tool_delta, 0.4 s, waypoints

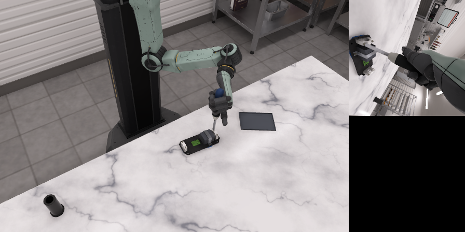R 109 817 706, -81 32 -49, 53 3 -85, 0, tips 80 114 95, 28 38 83, 6 37 70, -16 38 60. Camera 996, 0 76 65, 100 0 0

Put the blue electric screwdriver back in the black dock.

R498500499500500501500t499501500i500500495m501503500r500503499
